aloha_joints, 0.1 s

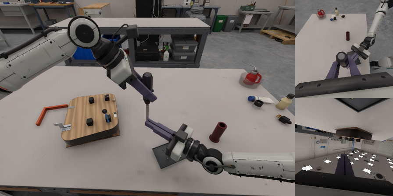R joints 61 44 -109 104 -91 -34 -28, 495 7 155, 57 82 0, -82 57 0, 3. L joints 82 33 -65 98 93 -75 -11, 504 2 304, 16 -58 -80, -97 -26 0, 31. Torso joints 371. Base. Camera 155 3 589, 75 2 -66, 3 -100 0
[1.429, 0.569, -1.140, 1.714, 1.622, -1.306, -0.194, 0.24, 1.069, 0.765, -1.899, 1.808, -1.586, -0.597, -0.484, 0.02, 0.371, 0.000, 0.000, 0.000]

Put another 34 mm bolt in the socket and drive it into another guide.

[1.426, 0.585, -1.147, 1.760, 1.574, -1.281, -0.096, 0.17, 1.069, 0.765, -1.898, 1.808, -1.592, -0.602, -0.482, 0.04, 0.372, 0.000, 0.000, 0.000]
